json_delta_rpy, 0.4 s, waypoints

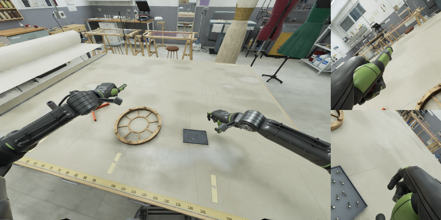R 484 -264 864, 13 5 -99, 93 33 14, 33, tips 16 14 110, 15 80 113, 6 44 74, -10 40 66, -21 39 59. L 556 253 1004, 47 0 -88, -88 0 -47, 0, tips 65 -96 79, 22 -39 73, 5 -37 72, -11 -37 73, -29 -49 77. Base. Head 0 45. Camera 104 0 1365, 70 0 -71, 0 -100 0

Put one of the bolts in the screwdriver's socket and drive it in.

{"right": {"position": {"x": 6.8, "y": 51.2, "z": -68.4}, "rotation": {"roll": -1.3, "pitch": 3.2, "yaw": 17.9}, "grip": 0.09, "thumb": {"thumb_x": 1.3, "thumb_y": 16.8, "thumb_z": -4.4}, "index": {"index_x": 2.5, "index_y": -16.7, "index_z": -5.6}, "middle": {"middle_x": 0.0, "middle_y": 0.0, "middle_z": -0.3}, "ring": {"ring_x": 0.0, "ring_y": 0.0, "ring_z": 0.1}, "little": {"little_x": 0.0, "little_y": 0.3, "little_z": -0.7}}, "left": {"position": {"x": -0.9, "y": 0.1, "z": 1.2}, "rotation": {"roll": 0.3, "pitch": 0.1, "yaw": 0.0}, "thumb": {"thumb_x": -0.4, "thumb_y": -0.5, "thumb_z": -0.1}, "index": {"index_x": 0.0, "index_y": -1.6, "index_z": -4.5}, "middle": {"middle_x": -0.1, "middle_y": -2.8, "middle_z": -5.2}, "ring": {"ring_x": -0.1, "ring_y": -1.4, "ring_z": -4.7}, "little": {"little_x": 0.0, "little_y": 0.4, "little_z": -1.5}}, "base": {"forward": 0.1, "left": 0.0, "turn_left": 0.0}}
